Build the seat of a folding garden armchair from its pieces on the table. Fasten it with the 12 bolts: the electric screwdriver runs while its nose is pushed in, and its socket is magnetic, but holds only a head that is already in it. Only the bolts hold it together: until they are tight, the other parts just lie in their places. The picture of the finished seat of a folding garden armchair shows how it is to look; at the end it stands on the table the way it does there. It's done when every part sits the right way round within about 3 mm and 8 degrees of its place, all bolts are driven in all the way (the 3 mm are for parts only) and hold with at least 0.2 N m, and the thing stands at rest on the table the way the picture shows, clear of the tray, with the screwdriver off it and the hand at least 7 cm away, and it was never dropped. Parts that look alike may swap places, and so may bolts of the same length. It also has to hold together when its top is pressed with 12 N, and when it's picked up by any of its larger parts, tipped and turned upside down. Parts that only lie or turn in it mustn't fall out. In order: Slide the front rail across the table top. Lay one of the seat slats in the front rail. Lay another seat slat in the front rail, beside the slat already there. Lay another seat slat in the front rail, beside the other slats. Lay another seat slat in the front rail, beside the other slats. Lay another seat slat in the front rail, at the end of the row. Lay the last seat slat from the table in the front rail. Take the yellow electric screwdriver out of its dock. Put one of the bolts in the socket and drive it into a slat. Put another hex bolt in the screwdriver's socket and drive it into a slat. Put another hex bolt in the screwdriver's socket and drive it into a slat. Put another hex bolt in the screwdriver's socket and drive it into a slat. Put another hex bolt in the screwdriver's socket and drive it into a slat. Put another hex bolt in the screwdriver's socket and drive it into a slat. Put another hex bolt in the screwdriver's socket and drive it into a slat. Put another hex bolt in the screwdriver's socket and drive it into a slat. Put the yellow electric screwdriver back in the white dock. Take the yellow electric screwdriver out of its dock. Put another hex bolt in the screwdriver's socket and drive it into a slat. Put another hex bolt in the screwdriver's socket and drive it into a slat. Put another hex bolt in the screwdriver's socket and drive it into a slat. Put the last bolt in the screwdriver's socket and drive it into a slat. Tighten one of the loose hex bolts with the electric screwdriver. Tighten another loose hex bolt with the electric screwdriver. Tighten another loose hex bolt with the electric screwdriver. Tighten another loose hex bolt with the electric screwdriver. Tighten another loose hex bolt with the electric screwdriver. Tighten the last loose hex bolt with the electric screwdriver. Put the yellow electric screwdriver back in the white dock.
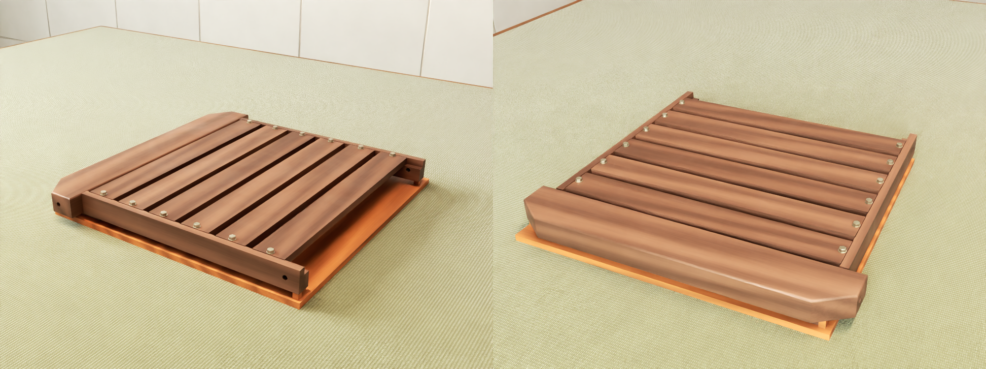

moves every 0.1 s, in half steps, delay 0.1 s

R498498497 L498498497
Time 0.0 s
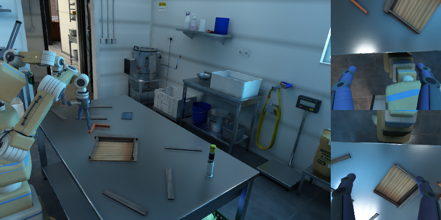C522 R399646557500600500438500579126t500426646i500574647e384582504 L346635611499600500562500421126t500575646i500426647e291573601

hold
hold
L499498498
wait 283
R499496498 L498494497
R498484497e499490503 L498484497e502486496
R498470497e498474501 L498470497e500470496
R498456497e497462502 L498458497e500458496
R498448497e496454505 L498448497e500448493
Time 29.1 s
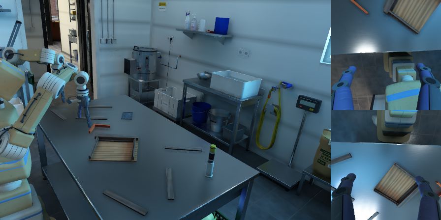C522 R399642557500600500438500579126t500426646i500574647e383579503 L346631611499600500562500421126t500575646i500426647e291570600

R499438498e496444505 L499438498e499438491
R499434498e497436507 L499430498e498430494
R499430498e502430506 L499428498e499422498
R499428498e507426507 L499428498501500502500e500416504
R499430498e514424510 L499432498e499410510
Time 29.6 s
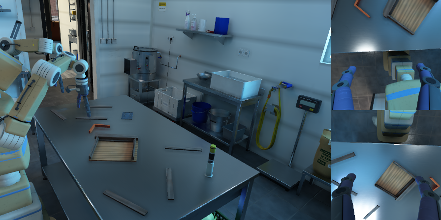C522 R399626557500600502438499579126t500426646i500574647e379566503 L346614611501600500562499421126t500575646i500426647e289556595

R497438499e522426512 L501438497e501410516
R497450499e529432515 L502448499e501414521
R500460500e531440516 L502458499e502422525
R500474500e531456516 L501474497e500438526
Re527472513 Le501456523
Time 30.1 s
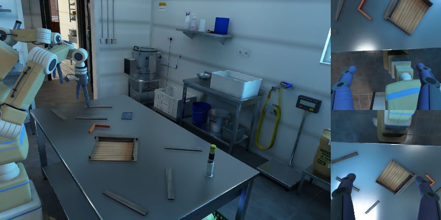C522 R399613557500600502438499579126t500426646i500574647e377553503 L346601611501600500562499421126t500575646i500426647e288543592

hold
hold
hold
L498494497
hold
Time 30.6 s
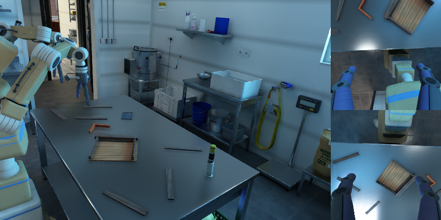C522 R399612557500600500438500579126t500426646i500574647e380549504 L346601611499600500562500421126t500575646i500426647e288537595

hold
hold
hold
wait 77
B499495493
B496483478
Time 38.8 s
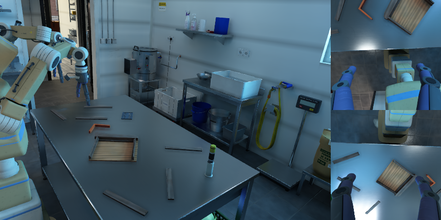C522 R399612557500600500438500579126t500426646i500574647e380549505 L346601611500600500562500421126t500575646i500426647e288537594

B492469461
B489459448
B488454440
B489456443
B491465455
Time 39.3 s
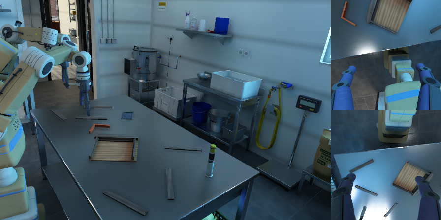C522 R412612521500600501452499588126t500426646i500574647e384549477 L368600584499600501548501412126t500575646i500426647e306537580

B494477471
B498491486
B500498486
B500499473
B500499458
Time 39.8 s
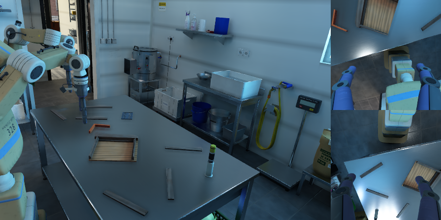C522 R415612507500600500460500592126t500426646i500574647e383549462 L376601573500600500540500409126t500575646i500426647e316537571

B500498444
B500498435
B500498428
B500498426
B500498427
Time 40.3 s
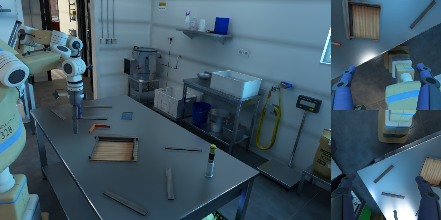C522 R416612482500600500482500598126t500426646i500574647e376549447 L394601555500600500518501402126t500575646i500426647e333537568

B500498434
B500498442
B500499456
B500499470
B501499486
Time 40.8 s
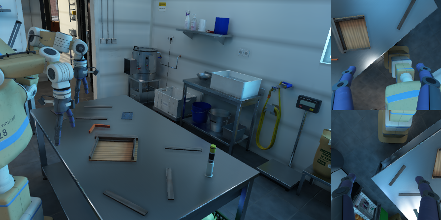C522 R413612460500600500502500600126t500426646i500574647e365549433 L406601536500600501498501400126t500575646i500426647e349537561

hold
hold
hold
hold
hold
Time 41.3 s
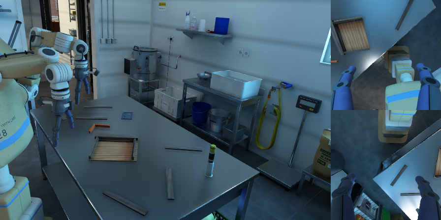C522 R412612459500600500504500600126t500426646i500574647e364549432 L407601535500600500496500400126t500575646i500426647e351537560

hold
hold
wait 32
L496508505500494500500t500497501i500504502
L494528516500484500500t500490503i500515504
L493554530500474500500t500481505i500530506
